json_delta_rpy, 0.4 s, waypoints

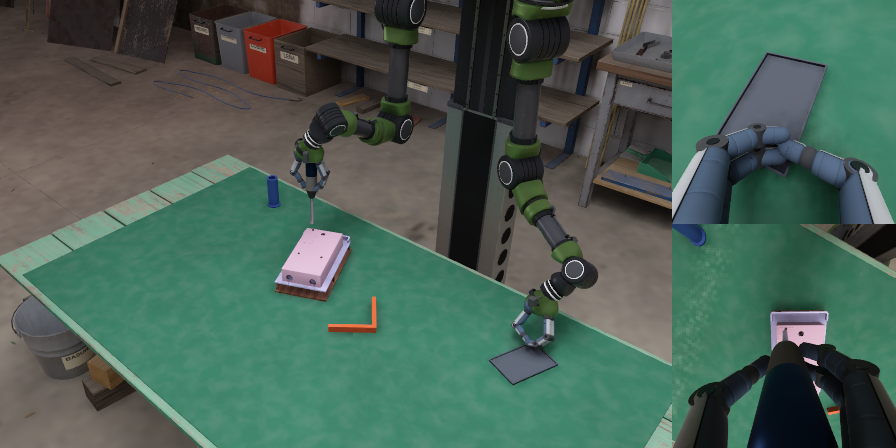R 438 -265 251, -3 -3 -100, -50 86 -1, 26, tips 0 -20 144, 12 24 146, -12 21 146. L 376 472 14, 63 13 -76, -2 -98 -19, 0, tips 0 3 128, 12 -3 130, -12 -3 130. Base. Camera 1633 961 1231, -61 -57 -55, -68 73 -1

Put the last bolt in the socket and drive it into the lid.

{"right": {"position": {"x": -0.2, "y": 0.0, "z": 1.0}, "grip": 0.08, "thumb": {"thumb_x": 0.0, "thumb_y": 18.0, "thumb_z": -7.3}, "index": {"index_x": 0.0, "index_y": -17.5, "index_z": -5.6}, "middle": {"middle_x": 0.0, "middle_y": -14.4, "middle_z": -5.0}}, "left": {"position": {"x": 6.7, "y": 2.4, "z": -1.1}, "rotation": {"roll": -0.1, "pitch": 0.2, "yaw": 0.1}, "thumb": {"thumb_x": 0.0, "thumb_y": -2.3, "thumb_z": -1.4}, "index": {"index_x": 0.0, "index_y": 2.4, "index_z": -1.5}, "middle": {"middle_x": 0.0, "middle_y": 2.7, "middle_z": -1.3}}, "base": {"forward": 0.0, "left": 0.1, "turn_left": 0.0}}
